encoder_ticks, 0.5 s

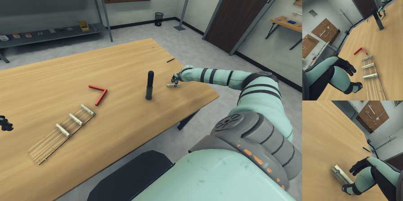R joints 24 83 -40 94 57 -51 80, 479 -517 33, -1 0 -100, 89 -46 -1, 36, tips 12 14 105, 18 63 106, 3 64 105. L joints 52 96 -37 132 103 -62 39, 421 248 251, 0 0 -100, -82 58 0, 29, tips 13 -19 104, 18 -60 105, 4 -60 105. Torso joints 228. Base. Head -33 48. Camera 131 -43 582, 45 -36 -82, -53 -84 8
2319,2991,1591,3123,2696,1468,2961,36,12,14,105,18,63,106,3,64,105,2644,3141,1627,3552,3221,1345,2491,29,13,-19,104,18,-60,105,4,-60,105,228,0,0,2048,1677,2594

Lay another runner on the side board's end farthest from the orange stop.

2315,2960,1586,3097,2664,1480,2960,36,12,14,105,18,62,106,3,64,105,2643,3141,1627,3552,3221,1346,2491,29,13,-18,104,18,-60,105,4,-60,105,228,0,0,2048,1677,2594
